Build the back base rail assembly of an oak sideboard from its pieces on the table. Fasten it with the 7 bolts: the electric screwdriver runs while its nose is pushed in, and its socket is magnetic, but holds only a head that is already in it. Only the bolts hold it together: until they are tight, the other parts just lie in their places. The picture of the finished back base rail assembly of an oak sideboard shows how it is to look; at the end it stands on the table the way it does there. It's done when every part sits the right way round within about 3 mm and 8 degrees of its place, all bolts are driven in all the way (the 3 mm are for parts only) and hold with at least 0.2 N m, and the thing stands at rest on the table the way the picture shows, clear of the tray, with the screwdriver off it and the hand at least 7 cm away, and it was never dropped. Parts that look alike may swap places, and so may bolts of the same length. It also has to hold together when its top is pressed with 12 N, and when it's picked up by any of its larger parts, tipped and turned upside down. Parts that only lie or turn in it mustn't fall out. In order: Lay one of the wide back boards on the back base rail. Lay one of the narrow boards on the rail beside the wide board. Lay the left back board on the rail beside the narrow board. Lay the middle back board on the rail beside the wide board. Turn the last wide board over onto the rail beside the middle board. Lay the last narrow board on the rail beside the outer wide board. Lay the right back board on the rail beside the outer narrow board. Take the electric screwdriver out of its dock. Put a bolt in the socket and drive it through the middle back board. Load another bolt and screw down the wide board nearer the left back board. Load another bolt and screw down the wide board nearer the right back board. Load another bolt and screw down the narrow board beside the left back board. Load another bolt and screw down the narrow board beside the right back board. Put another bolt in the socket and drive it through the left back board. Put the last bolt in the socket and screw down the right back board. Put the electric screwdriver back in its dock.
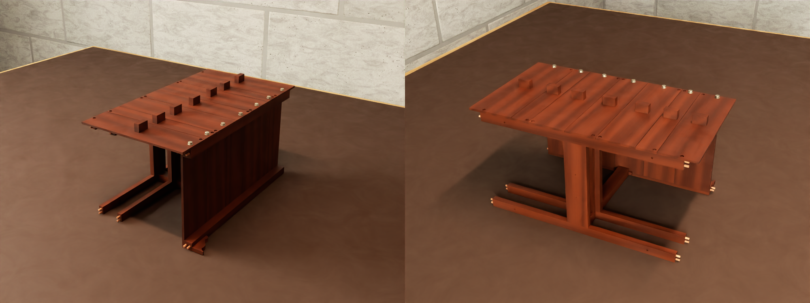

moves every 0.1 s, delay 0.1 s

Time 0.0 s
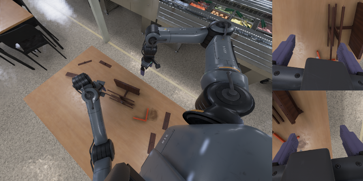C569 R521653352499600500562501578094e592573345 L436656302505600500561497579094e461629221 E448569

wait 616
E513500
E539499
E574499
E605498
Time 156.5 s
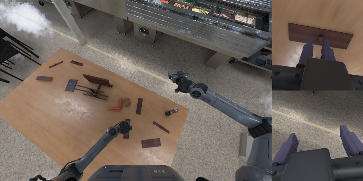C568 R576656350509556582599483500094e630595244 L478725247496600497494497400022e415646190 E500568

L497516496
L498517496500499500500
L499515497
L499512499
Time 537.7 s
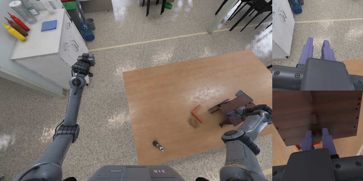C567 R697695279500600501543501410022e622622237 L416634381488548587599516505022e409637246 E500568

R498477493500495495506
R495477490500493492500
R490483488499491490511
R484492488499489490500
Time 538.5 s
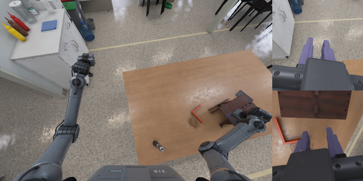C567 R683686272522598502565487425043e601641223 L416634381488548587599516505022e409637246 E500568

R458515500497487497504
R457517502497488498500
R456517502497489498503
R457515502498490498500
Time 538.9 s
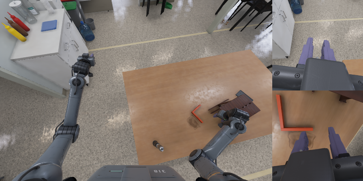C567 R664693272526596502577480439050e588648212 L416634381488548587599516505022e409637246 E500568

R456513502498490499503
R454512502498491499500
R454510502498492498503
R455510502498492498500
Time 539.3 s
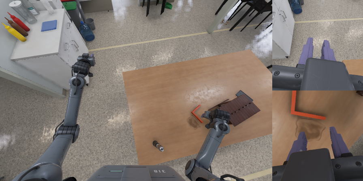C567 R642699273530595503585475453055e580648196 L416634381488548587599516505022e409637246 E500568

R455509502498492499503
R454508501498492500500
R453507499498492500500
R453506496498493500500
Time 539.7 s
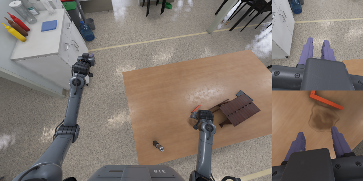C567 R621703273531595504589472465058e583645185 L416634381488548587599516505022e409637246 E500568

R451505495498493501500
R449504495498492502500
R448505494498492503505
R451506491497492504500
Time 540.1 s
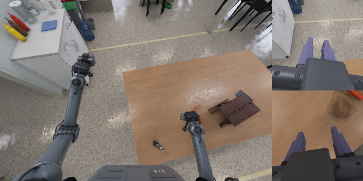C567 R599705270528596504593473476058e588642179 L416634381488548587599516505022e409637246 E500568

R452505490497492506500
R452504489496491508500
R451504487496491509505
R452504487496492510497
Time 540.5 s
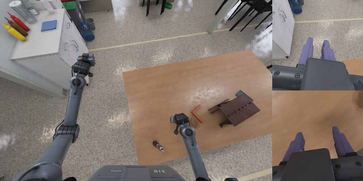C567 R578706264518598502598482490063e582642176 L416634381488548587599516505022e409637246 E500568

R455505487496492511500
R459505487496493511500
R468504489497494509500
R480503493498496507500
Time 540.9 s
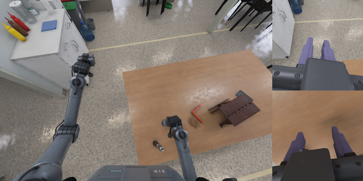C567 R561708259503600498600497501060e567643173 L416634381488548587599516505022e409637246 E500568

R490502496499498504500
R495501499
R499501500
hold
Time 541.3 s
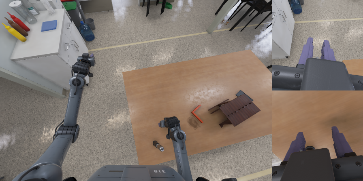C567 R558708258499600497600501503060e563643172 L416634381488548587599516505022e409637246 E500568

hold
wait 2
R500498500 L500498500
R500493500e498494501 L500493500e501494500
R500487500e498487501 L500487500e501487500
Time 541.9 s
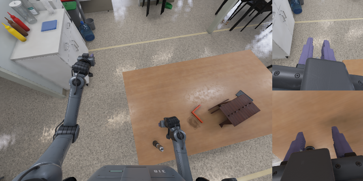C567 R558708258499600497600501503060e562642172 L416634381488548587599516505022e409636247 E500568

R501482500e500480501 L500482500e500480499
R501477500e500476500 L500478500e500476500
R500473500e500472500 L500473500e500472500
R499470500e501468501 L500469500e500468500
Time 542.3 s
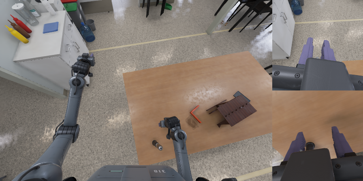C568 R553704255499600497600501503060e557639170 L410630378488548587599516505022e404633244 E500568

R500467500e501463502 L500467500e501463499
R500465500e501458503 L500465500e503459497
R500465500e500453504 L500465500e505456496
R500466500e500449505 L500466500e506453494
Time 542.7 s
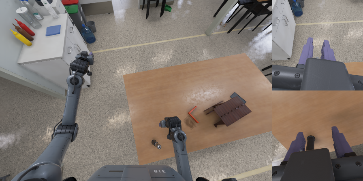C568 R559701253499600497600501503060e563640166 L417627376488548587599516505022e408633243 E500568

R500469501e500447507 L500469500e508451492
R500472501e501445508 L500472500e510451490
R500476501e501446508 L500475500e511453489
R500480501e500449508 L500480500e512456488
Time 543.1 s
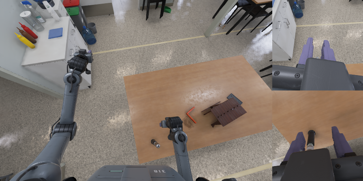C568 R558697255499600497600501503060e562639168 L415623378488549587599516505022e406632246 E500568

R500486501e499454508 L500486500e512462488
R500492500e500462508 L500492500e511469488
Re500471507 Le509477490
Re500481506 Le507485492
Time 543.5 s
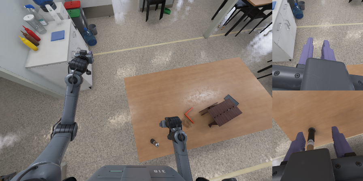C568 R561704253499600497600501503060e565643166 L420630377488549587599516504022e410636244 E500568

hold
hold
hold
hold
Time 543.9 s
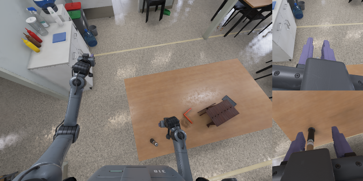C568 R559710255499600497600501504060e563644170 L416636377488549587599516505022e410638242 E500568

L500499500
B497503495
B489513481
B480525465
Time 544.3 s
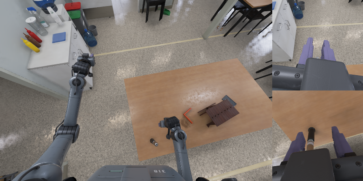C568 R559709254499600497600501503060e563643169 L417635377488548587599515505022e410638242 E500568

B475532456
B477531458
B484521471
B492510486
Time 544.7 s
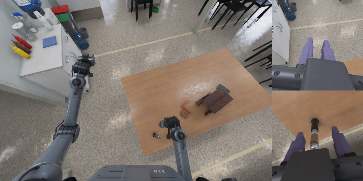C568 R556709248499600497600501500060e557643162 L417635375490549587599516502022e406637241 E500568

B491508485
B482516471
B473525458
R498501498 B471527455
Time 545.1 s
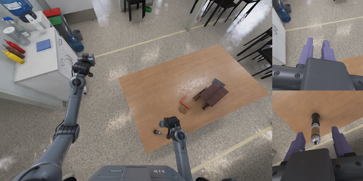C568 R556709250499600497600501500060e555643162 L417635377490548587599515502022e406638242 E500568

B477521465
B489510483
hold
hold
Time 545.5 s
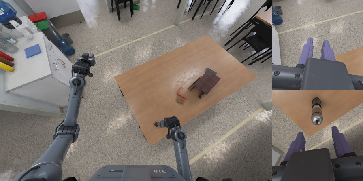C569 R558709249499600497600501502060e561643164 L416635373489549587599516504022e409637239 E500568

hold
hold
hold
hold
hold
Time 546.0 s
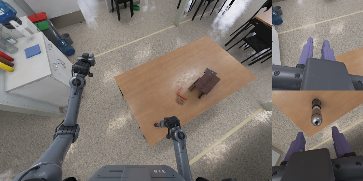C569 R558709249499600497600501502060e561643164 L416635373489548587599516504022e409637239 E500568

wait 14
R500502500
R500505500
R500509500
R500511501
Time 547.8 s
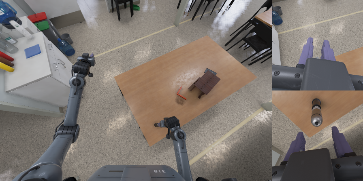C569 R558711250499600497600501503060e562643165 L416635373489548587599516504022e409637239 E500568

R500513501
R500513501
R501510501500499500500
R501506501
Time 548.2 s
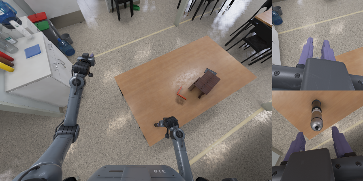C569 R558716250499600497600501503060e564644166 L416635373489548587599516504022e409637239 E500568

hold
hold
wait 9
R500501500
R499503500
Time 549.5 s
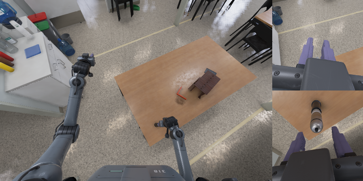C569 R558717250499600497600501503060e565644166 L416635373489548587599516504022e409637239 E500568

R499507500
R499513500
R499520501
R500526500
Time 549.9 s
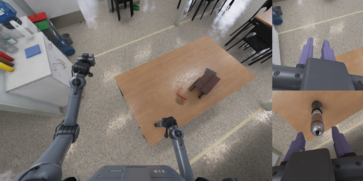C569 R558721250499600497600501503060e567644167 L416635373489548587599516504022e409637239 E500568

R500530499
R501532499
R500529500
R500522500
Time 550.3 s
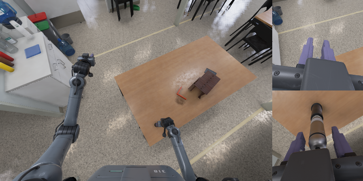C569 R558734250499600496600501503060e571646171 L416635373488548587599516504022e409637239 E500568

R500515500
R499508499
R498503500
R499501500
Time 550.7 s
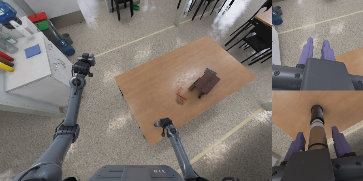C569 R557740250499600497600501503060e572647174 L416635373489548587599516504022e409637239 E500568

hold
R501500500500500500460
R500500500500500500460
R500500500500500500460
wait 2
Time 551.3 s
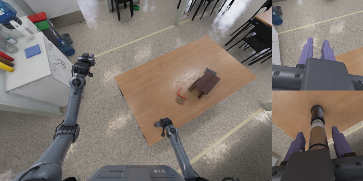C569 R557740250499600497600501503060e572647174 L416635373489548587599516504022e409637239 E500568

R500500500500500500460
R500500500500500500462
R499500500
hold
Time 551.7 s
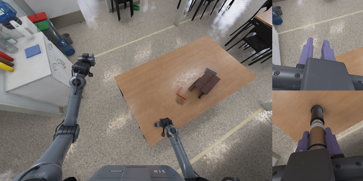C569 R558740250499600497600501503034e573647174 L416635373489548587599516504022e409637239 E500568

hold
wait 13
R499498500
R499495500
R500490501
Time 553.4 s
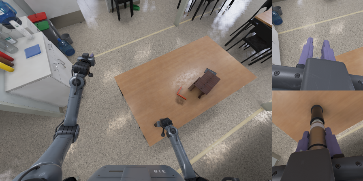C569 R557740250500600497600501503034e573646174 L416635373489548587599516504022e409637239 E500568

R501484502
R501477501
R500473500
R500469500
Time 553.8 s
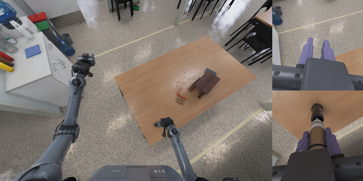C569 R558730250499600497600501503034e570645170 L416635373489548587599516504022e409637239 E500568

R500466501
R500465500
R500465499
R501467499
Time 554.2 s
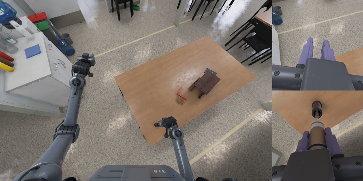C569 R557715250499600497600501504034e565644166 L416635373489548587599516504022e409637239 E500568

R501472499
R500481499
R500489500
R501494501
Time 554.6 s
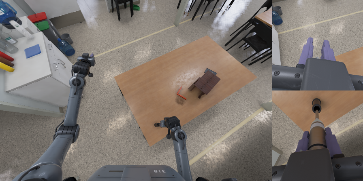C569 R558707250499600497600501503034e561643164 L416635373489548587599516504022e409637239 E500568

hold
hold
hold
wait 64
R499498503501500500500 L500502499499500500500
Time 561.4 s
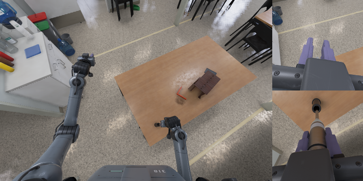C569 R558706250499600497600501503034e560643164 L416635373489548587599516504022e409637239 E500568

R499496508502500500500 L499506497498499500500
R499494517505499500500 L499514492496498499503
R499492526508498500500 L499524486493498498500
R499488533510498499500 L499532480490497497496
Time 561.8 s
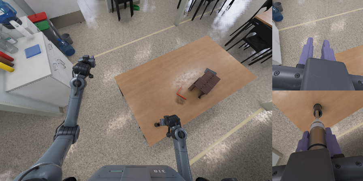C569 R557705255499600502600501505034e561644166 L416639371487553584599515505022e409638237 E500568

R499484541512497499500 L498537475487496497500
R500483544513497499500 L498538473486496497490
R499485545513497500500 L497540473486496497500
R499487544513497499500 L498541472486496497500
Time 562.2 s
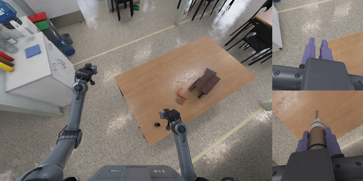C569 R557698275500598522600498509034e569647176 L415658358486570570599511509015e412642230 E500568

R500486543513498499500 L500540471486497497500
R502485542512497499500 L502540470486497496496
R500483542512497499500 L502540471485497496500
R500482543513498498500 L502538471485497496500
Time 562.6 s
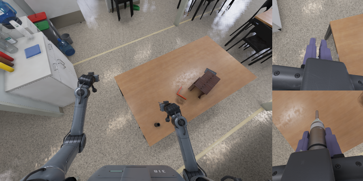C569 R557694291500593538599495512034e575649183 L415673346487582555599509511011e416645226 E500568

R503483544513498498500 L503535470485497496500
R504483544512497498500e523497529 L503536468485498496500
R502483544512497498500 L504539469485498495500
R503482546513497497500 L504540469485498495503
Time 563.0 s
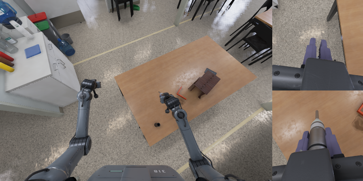C569 R558687310502584554598489514034e586648196 L416690332490593535599505513011e423648222 E500568

R503481549514498497500 L502540468485499495500
R503481547513498497500 L502538466486499495500
R504482540512498497500 L505535466486499495494
R504485530509498498500 L506531469487499495500
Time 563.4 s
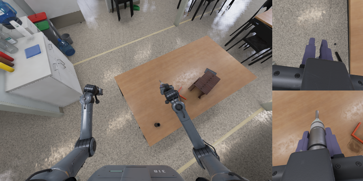C568 R559680330503572569597482515034e593646210 L418707318498599513599500514014e430649219 E500568

R502490520506499499500 L506526475489499496500
R500494510504500499500 L504520482492499497500
R500497503 L503513487494500498500
L502506493
